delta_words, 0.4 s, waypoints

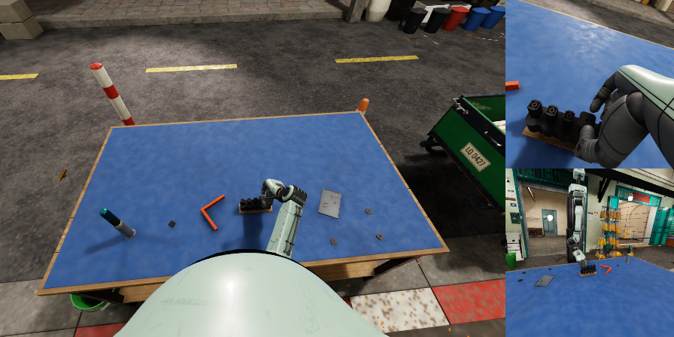R 48 888 504, -36 93 -4, -1 4 100, 14, tips 22 33 129, 23 80 131, 8 53 89, -14 49 80. Base. Camera 968, 0 79 61, 100 0 0

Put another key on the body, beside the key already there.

R up 7 open 7t500494500i499506500m499500500r500500500
